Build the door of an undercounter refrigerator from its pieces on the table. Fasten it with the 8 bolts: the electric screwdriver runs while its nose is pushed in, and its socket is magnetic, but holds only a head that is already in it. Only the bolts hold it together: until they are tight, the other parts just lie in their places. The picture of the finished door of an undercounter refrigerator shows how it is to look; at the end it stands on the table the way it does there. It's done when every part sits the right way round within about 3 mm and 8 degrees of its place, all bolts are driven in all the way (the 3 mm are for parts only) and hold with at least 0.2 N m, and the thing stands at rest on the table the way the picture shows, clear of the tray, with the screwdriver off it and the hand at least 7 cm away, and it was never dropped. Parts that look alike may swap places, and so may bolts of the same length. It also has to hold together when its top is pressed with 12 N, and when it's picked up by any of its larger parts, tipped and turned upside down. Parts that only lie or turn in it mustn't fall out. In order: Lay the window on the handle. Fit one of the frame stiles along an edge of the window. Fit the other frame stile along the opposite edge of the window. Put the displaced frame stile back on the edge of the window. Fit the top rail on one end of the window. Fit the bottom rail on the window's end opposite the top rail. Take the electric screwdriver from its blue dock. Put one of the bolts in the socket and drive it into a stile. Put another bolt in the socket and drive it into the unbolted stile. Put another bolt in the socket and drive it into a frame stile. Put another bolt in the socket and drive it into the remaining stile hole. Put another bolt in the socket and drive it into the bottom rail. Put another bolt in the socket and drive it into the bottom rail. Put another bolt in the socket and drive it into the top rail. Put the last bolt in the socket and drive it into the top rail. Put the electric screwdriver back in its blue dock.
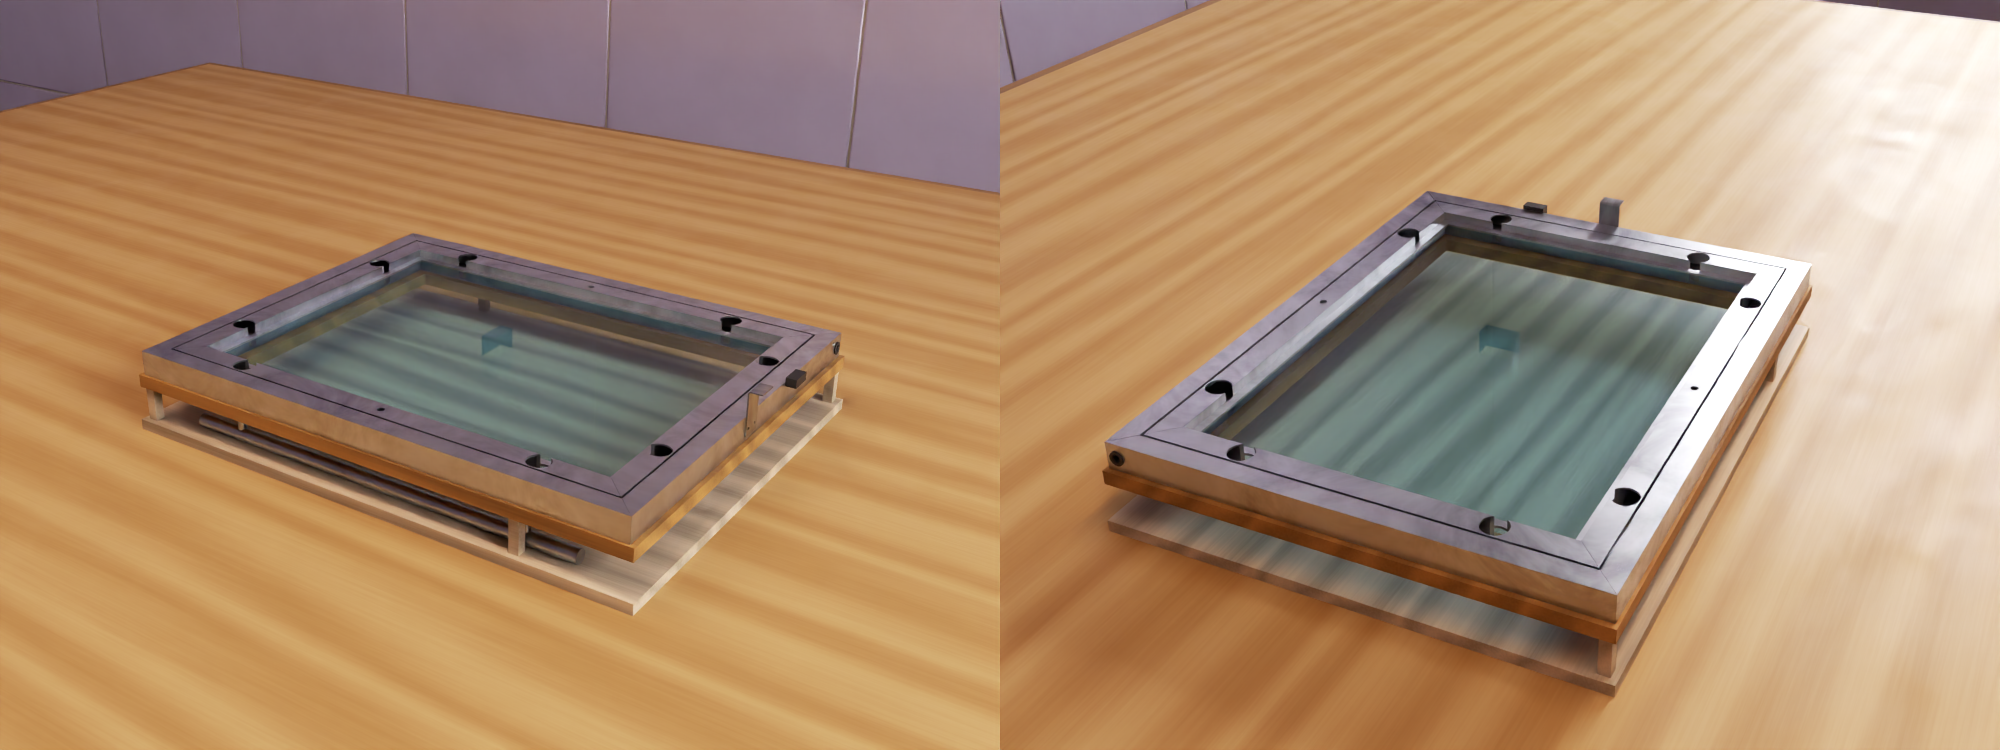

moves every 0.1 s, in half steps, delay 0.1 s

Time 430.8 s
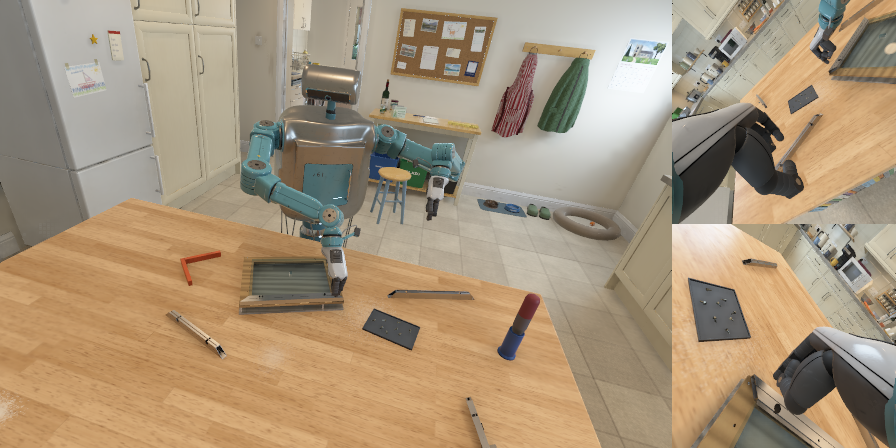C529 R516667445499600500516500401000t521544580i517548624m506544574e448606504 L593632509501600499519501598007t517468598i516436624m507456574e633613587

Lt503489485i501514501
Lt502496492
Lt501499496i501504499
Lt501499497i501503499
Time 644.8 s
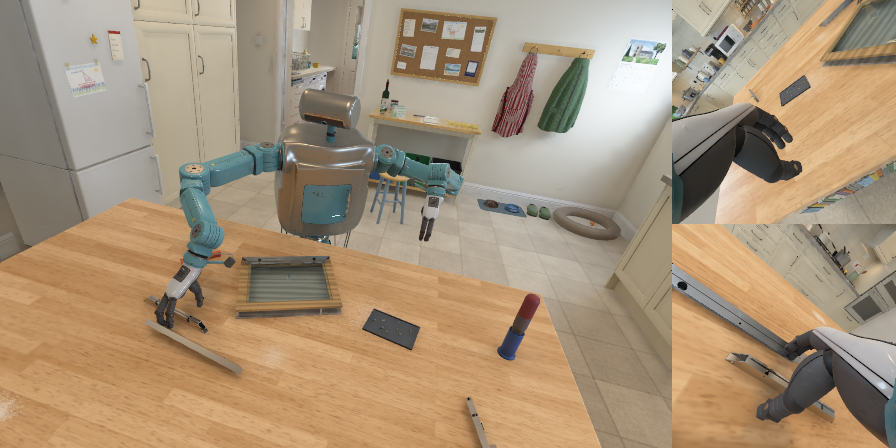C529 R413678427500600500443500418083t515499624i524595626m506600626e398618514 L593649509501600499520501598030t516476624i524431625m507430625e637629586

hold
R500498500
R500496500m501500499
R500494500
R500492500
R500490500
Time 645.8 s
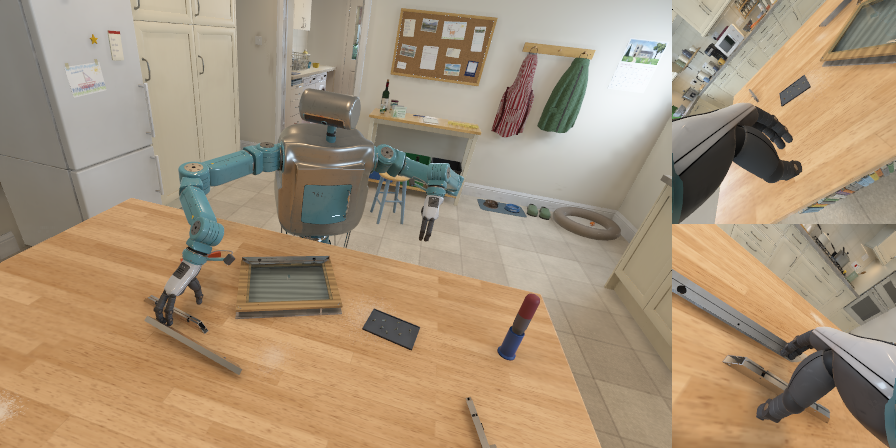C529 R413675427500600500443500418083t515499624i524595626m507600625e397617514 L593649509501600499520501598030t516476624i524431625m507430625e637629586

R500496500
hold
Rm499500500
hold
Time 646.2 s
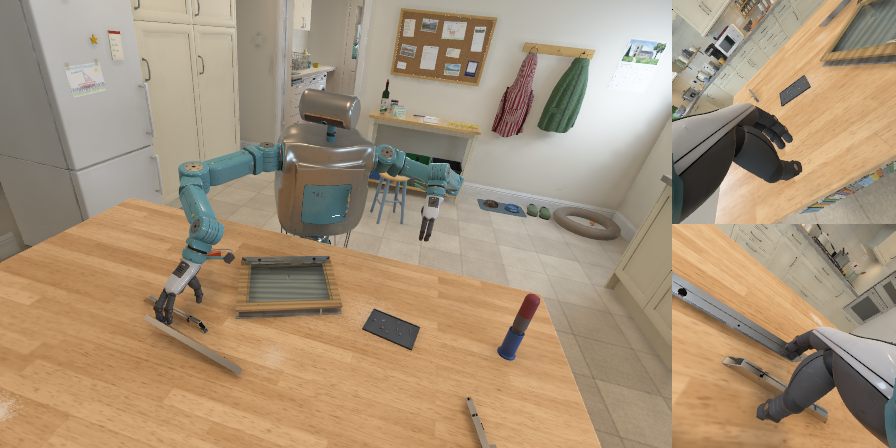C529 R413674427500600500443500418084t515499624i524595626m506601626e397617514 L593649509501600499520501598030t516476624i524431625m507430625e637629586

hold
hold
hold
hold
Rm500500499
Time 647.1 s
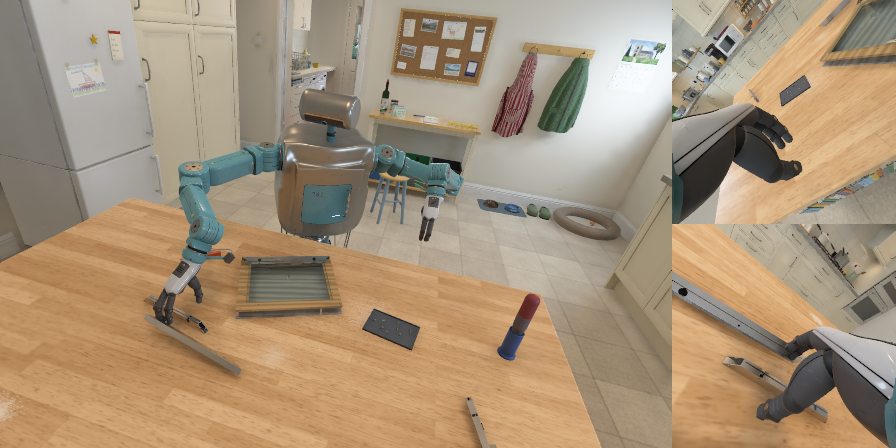C529 R413674427500600500443500418083t515499624i524595626m506600625e397617514 L593649509501600499520501598030t516476624i524431625m507430625e637629586

hold
hold
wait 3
Rm500500501
hold
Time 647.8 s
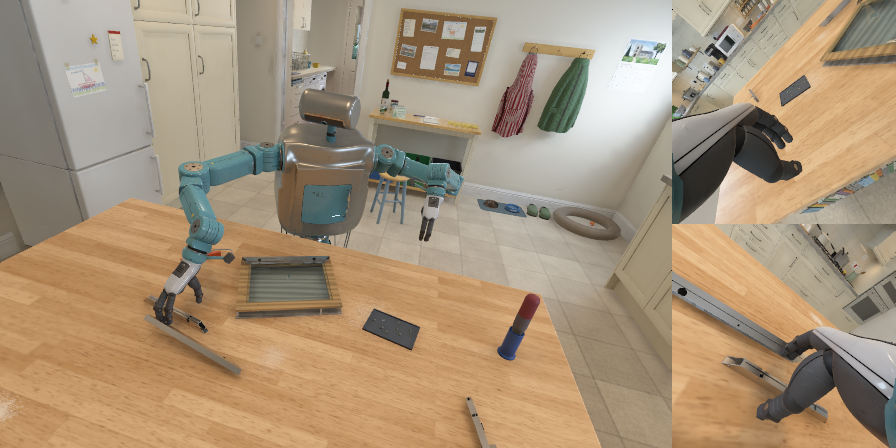C529 R413674427500600500443500418083t515499624i524595626m507600625e397617514 L593649509501600499520501598030t516476624i524431625m507430625e637629586

hold
hold
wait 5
Rm500501499
hold
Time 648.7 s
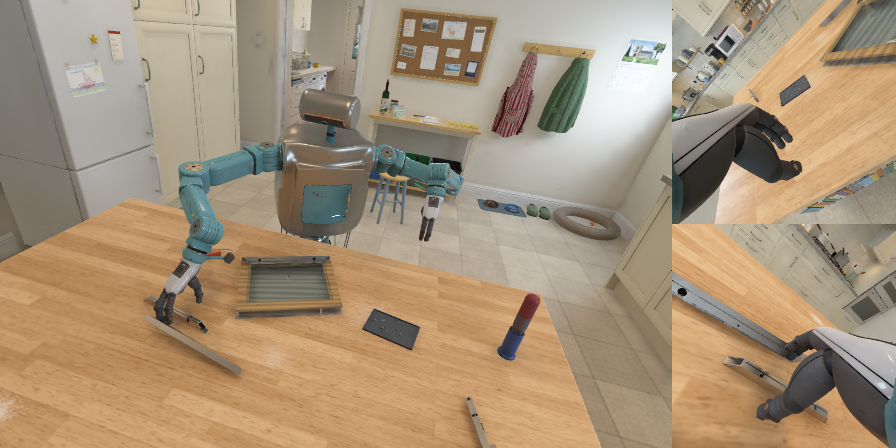C529 R413674427500600500443500418083t515499624i524595626m507600626e397617514 L593649509501600499520501598030t516476624i524431625m507430625e637629586

hold
hold
Rm499500500
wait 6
Rm501500500
hold
hold
hold
hold
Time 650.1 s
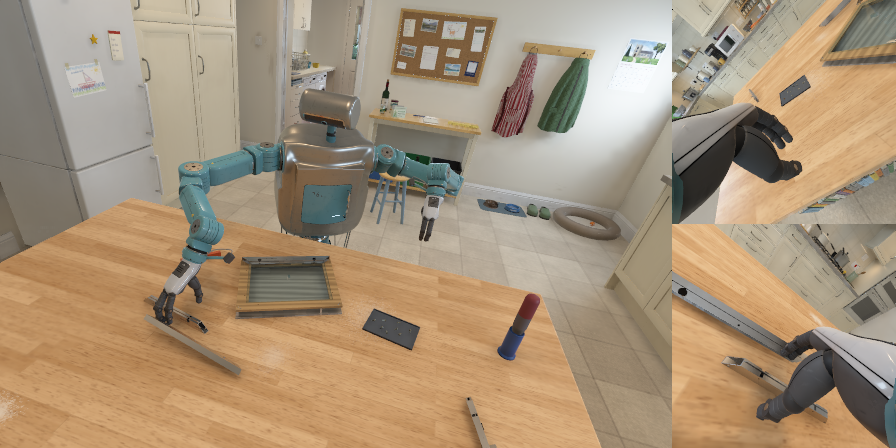C529 R413674427500600500443500418083t515499624i524595626m507600625e397617514 L593649509501600499520501598030t516476624i524431625m507430625e637629586

Rm500500501
hold
hold
hold
hold
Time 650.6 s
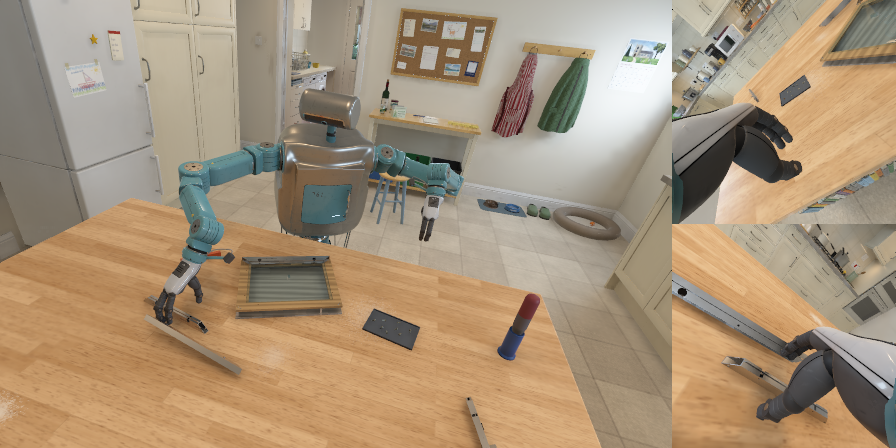C529 R413674427500600500443500418083t515499624i524595626m507600626e397617514 L593649509501600499520501598030t516476624i524431625m507430625e637629586

hold
hold
Rm500499499
hold
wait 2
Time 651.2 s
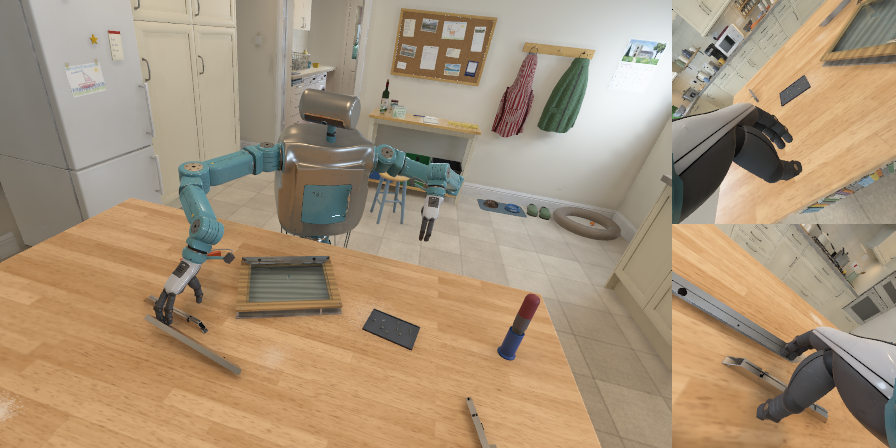C529 R413674427500600500443500418083t515499624i524595626m507599625e397617514 L593649509501600499520501598030t516476624i524431625m507430625e637629586

Rm499501500
hold
hold
Rm500501500
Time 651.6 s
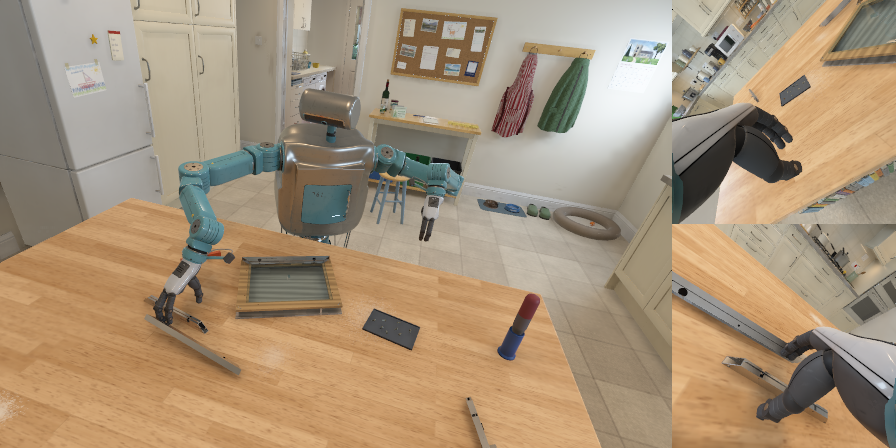C529 R413674427500600500443500418083t515499624i524595626m506600625e397617514 L593649509501600499520501598030t516476624i524431625m507430625e637629586

hold
hold
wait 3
Rm501501500
hold
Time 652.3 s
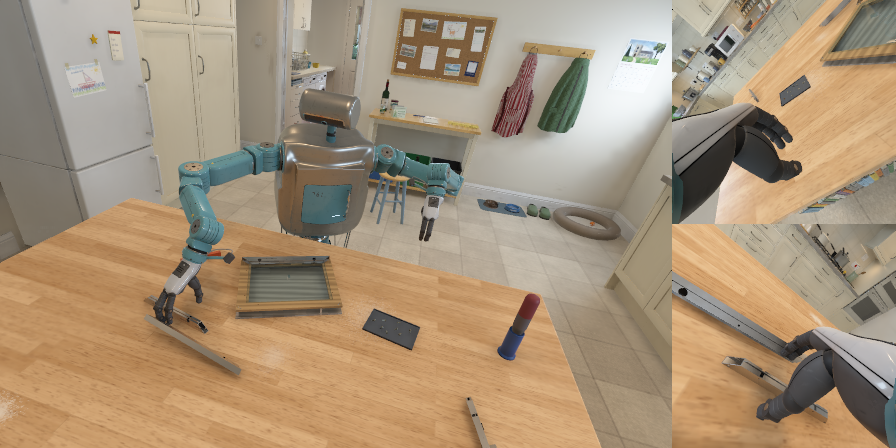C529 R413674427500600500443500418083t515499624i524595626m506600625e397617514 L593649509501600499520501598030t516476624i524431625m507430625e637629586

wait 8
Rm499500500
hold
hold
hold
hold
Rm500499501
hold
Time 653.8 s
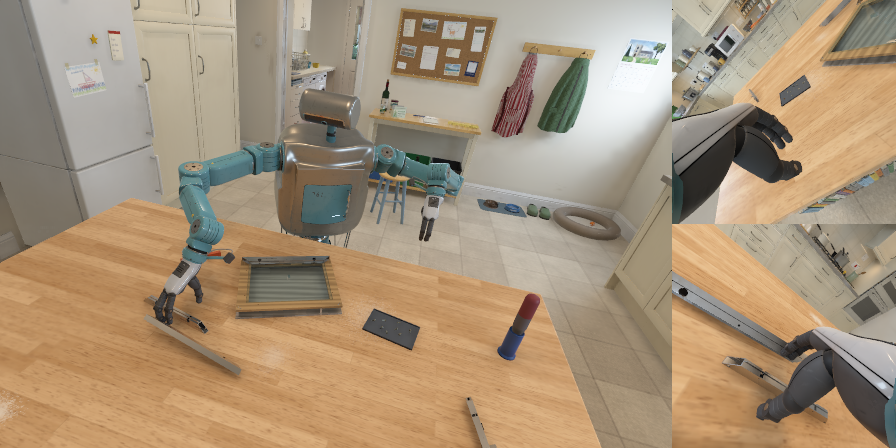C529 R413674427500600500443500418084t515499624i524595626m506601625e397617514 L593649509501600499520501598030t516476624i524431625m507430625e637629586

Rm500499500
hold
hold
Rm500501500
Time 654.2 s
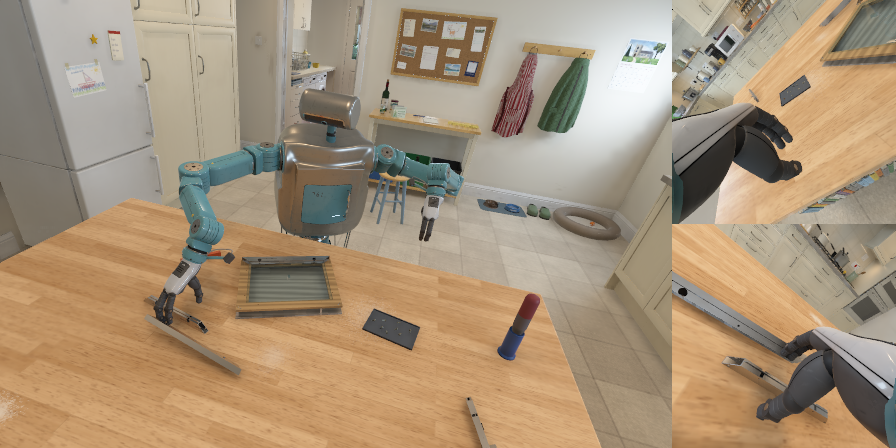C529 R413674427500600500443500418083t515499624i524595626m506599626e397617514 L593649509501600499520501598030t516476624i524431625m507430625e637629586

hold
Rm501501500
hold
hold
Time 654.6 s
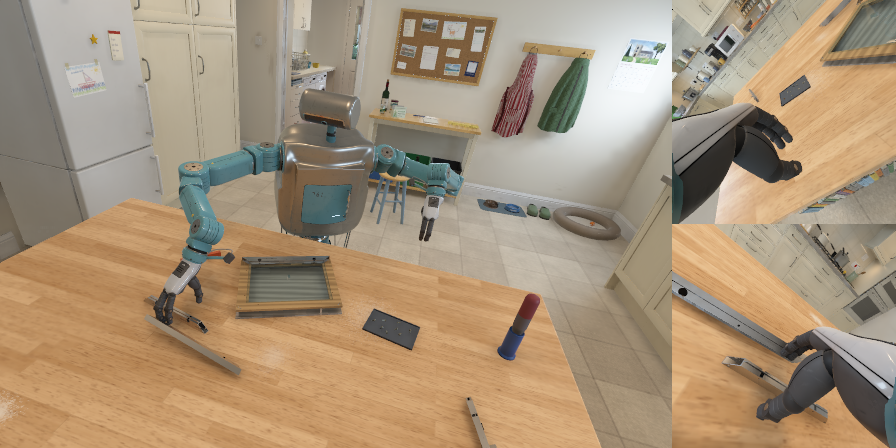C529 R413674427500600500443500418083t515499624i524595626m507600626e397617514 L593649509501600499520501598030t516476624i524431625m507430625e637629586

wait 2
Rm500501500
hold
Rm500501499
hold
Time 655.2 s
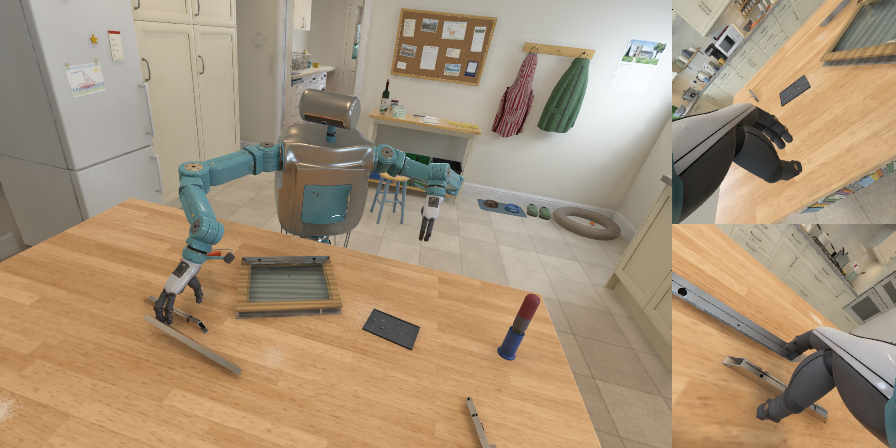C529 R413674427500600500443500418083t515499624i524595626m507601625e397617514 L593649509501600499520501598030t516476624i524431625m507430625e637629586

hold
Rm499500500
R500498500504500498500
R500494500507500497500
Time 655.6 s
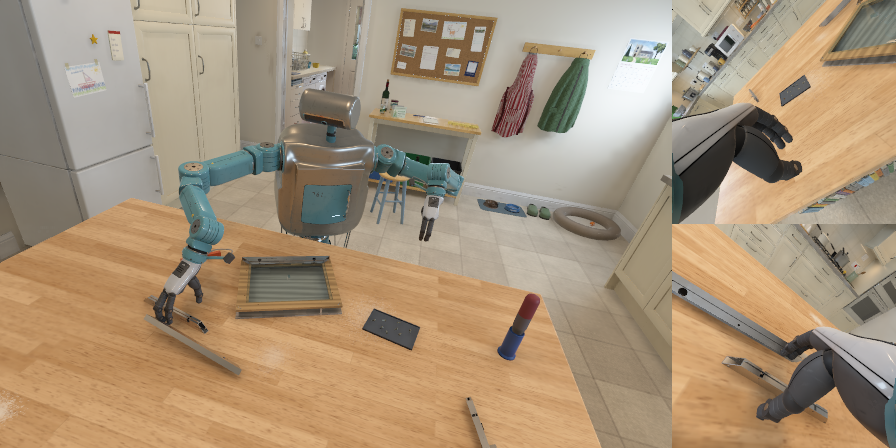C529 R413674427501600502443502418083t515499624i524595626m506601625e397617514 L593649509501600499520501598030t516476624i524431625m507430625e637629586

R499492498513500494500
R499490498517500493500
R499488498519500489500
R499486498523500488500
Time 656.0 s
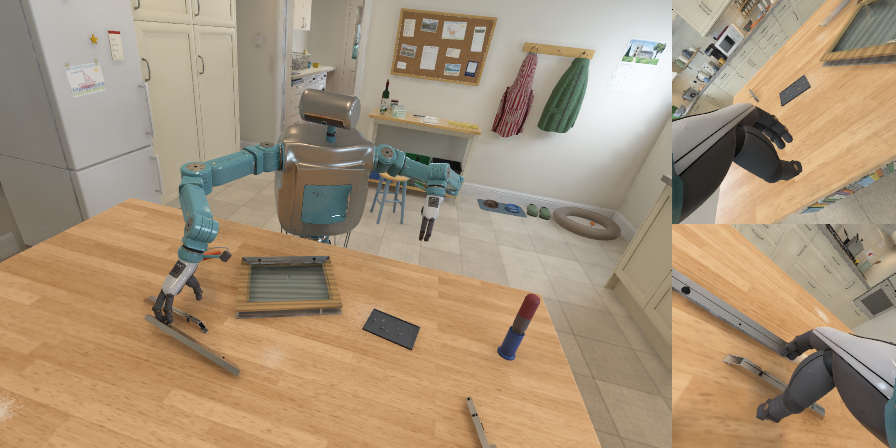C529 R413672427506599513444514419083t515499624i524595626m506601625e401616511 L593649509501600499520501598030t516476624i524431625m507430625e637629586

R497486499524500490500m501500501
R497486499524500490500
R497486499521500489500
R498484501516500487500
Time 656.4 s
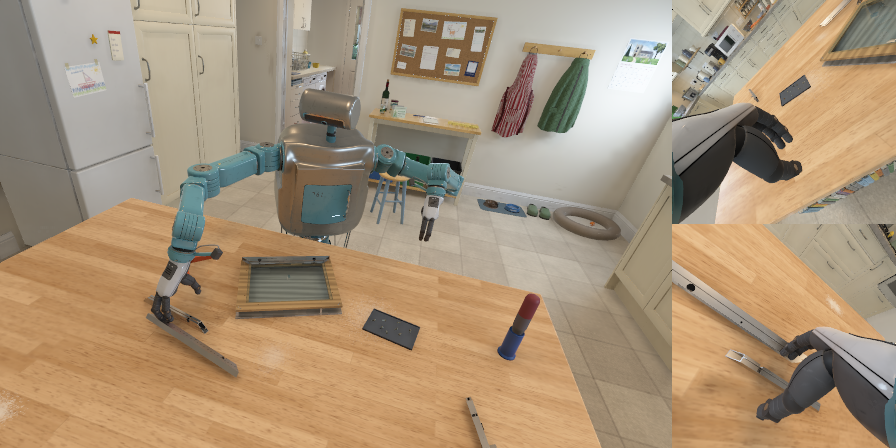C529 R413669428514594530445533423084t515499624i524595626m507601626e410614505 L593649509501600499520501598030t516476624i524431625m507430625e637629586

R497484503509500485500m500499500
R493482505504498483500
R492480508498498481500
R493480509494500481500
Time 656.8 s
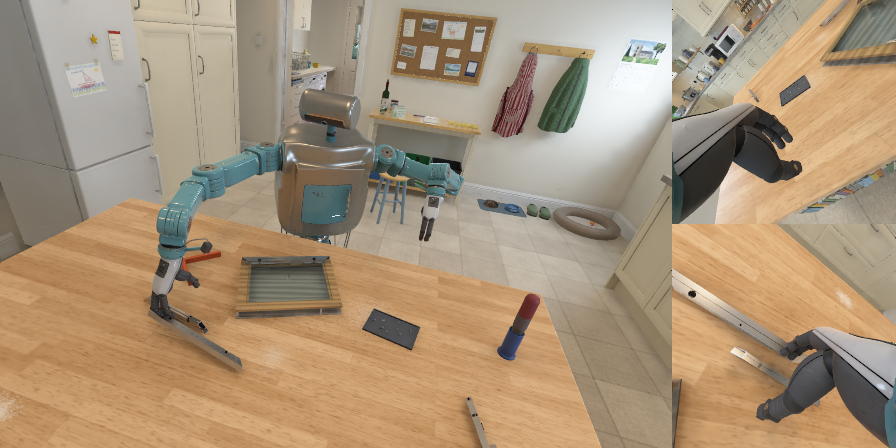C529 R413666429526591533451542424083t515499624i524595626m506600626e410613505 L593649509501600499520501598030t516476624i524431625m507430625e637629586

R495482509493500483500
R496486506494500485500m501499499
R497490503495500489500
R497494503498500494500
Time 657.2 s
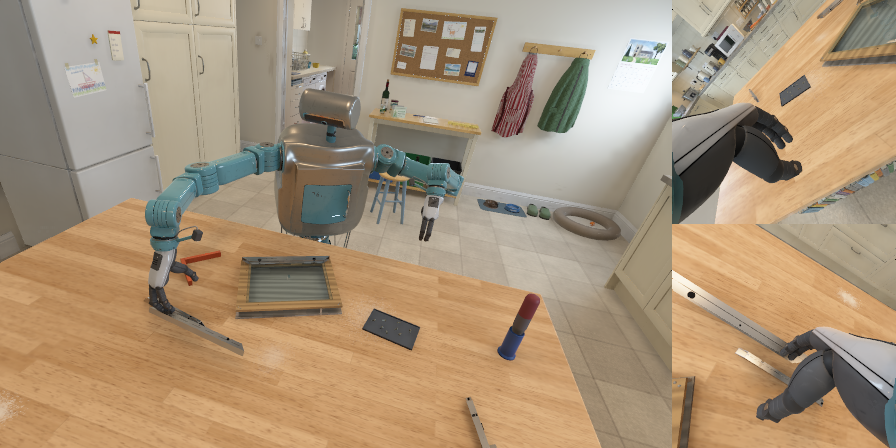C529 R412662430535589530455543422083t515499624i524595626m507600625e405613508 L593649509501600499520501598030t516476624i524431625m507430625e637629586

hold
R500498500499500498500
hold
hold
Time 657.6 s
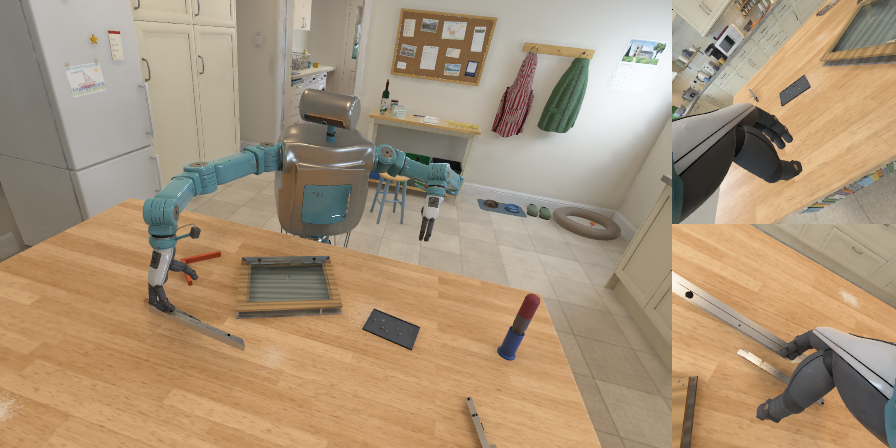C529 R412662430536589529456544422083t515499624i524595626m507600625e404613509 L593649509501600499520501598030t516476624i524431625m507430625e637629586

hold
hold
hold
Rm500500501
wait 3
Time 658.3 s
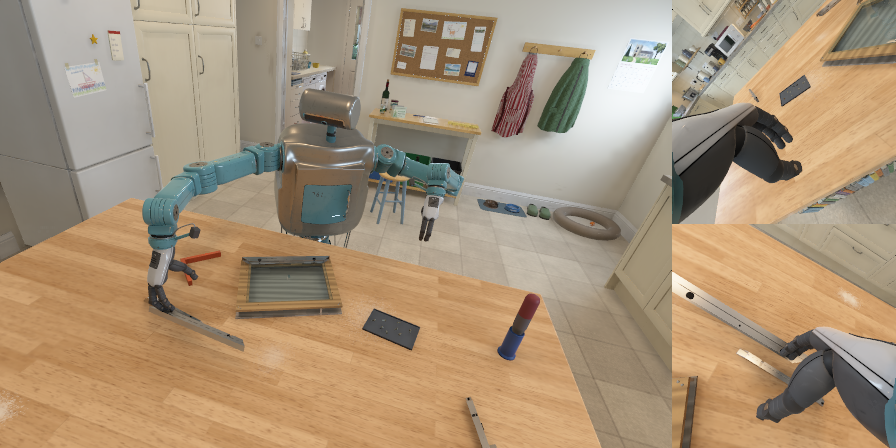C529 R412662430536589529456544422083t515499624i524595626m506600626e404613509 L593649509501600499520501598030t516476624i524431625m507430625e637629586

hold
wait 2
Rm500500499
hold
hold
